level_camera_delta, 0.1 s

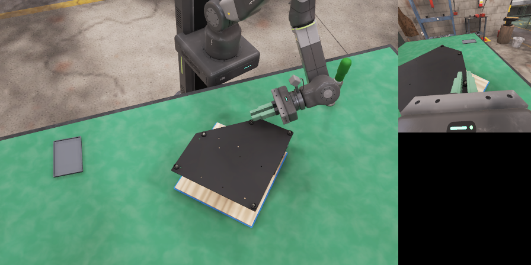R 175 893 703, -92 35 -16, -17 -1 99, 9. Camera 1057, 0 81 58, 100 0 0

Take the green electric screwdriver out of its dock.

R500476500500500500501
